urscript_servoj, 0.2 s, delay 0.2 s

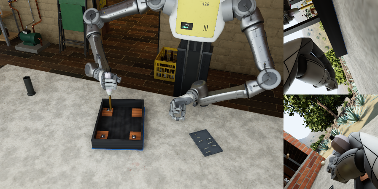R joints 26 74 -66 102 37 41 112, 560 -266 230, -8 100 4, 100 8 4, 0, tips 23 66 114, 22 44 69, 5 44 69, -11 40 64. L joints 35 35 -87 99 -56 -54 33, 574 19 74, 95 18 -25, -20 98 -8, 0, tips 19 -47 122, 20 -55 124, 7 -47 73, -11 -45 64. Torso joints 754. Base. Camera 1455 127 863, -77 -25 -59, -32 95 0
servoj([0.4536, 1.2866, -1.1470, 1.7869, 0.6432, 0.7169, 1.9509]) # right
rq_move(255) # right
set_thumb([0.023, 0.066, 0.114]) # right
set_index([0.022, 0.044, 0.069]) # right
set_middle([0.005, 0.044, 0.069]) # right
set_ring([-0.011, 0.040, 0.064]) # right
servoj([0.6151, 0.6037, -1.5143, 1.7301, -0.9807, -0.9492, 0.5836]) # left
rq_move(255) # left
set_thumb([0.019, -0.047, 0.122]) # left
set_index([0.020, -0.055, 0.124]) # left
set_middle([0.007, -0.047, 0.073]) # left
set_ring([-0.011, -0.045, 0.064]) # left
set_torso([0.754])
set_base([0.000, 0.000, 0.0000])

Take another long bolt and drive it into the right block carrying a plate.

servoj([0.4530, 1.2905, -1.1458, 1.7891, 0.6427, 0.7190, 1.9514]) # right
set_thumb([0.024, 0.069, 0.112]) # right
set_index([0.022, 0.051, 0.063]) # right
set_middle([0.006, 0.048, 0.064]) # right
set_ring([-0.011, 0.048, 0.058]) # right
servoj([0.6146, 0.6043, -1.5144, 1.7306, -0.9816, -0.9496, 0.5840]) # left
rq_move(254) # left
set_thumb([0.021, -0.061, 0.115]) # left
set_index([0.023, -0.041, 0.115]) # left
set_middle([0.007, -0.047, 0.072]) # left
